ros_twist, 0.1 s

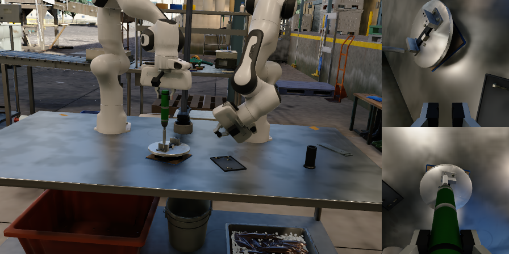R 459 -38 1033, 1 -1 -100, -26 -97 1, 30. L 411 177 884, -5 -78 -62, -43 58 -69, 13. Camera 1883 150 1309, -96 -6 -27, -7 100 4

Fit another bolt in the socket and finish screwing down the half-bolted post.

right_twist: {linear: {x: 0.000, y: 0.001, z: 0.000}, angular: {x: 0.00, y: 0.00, z: 0.00}}
right_gripper: {position: 0.000}
left_twist: {linear: {x: -0.026, y: 0.026, z: -0.034}, angular: {x: 0.51, y: -0.80, z: -0.91}}
left_gripper: {position: 0.010}
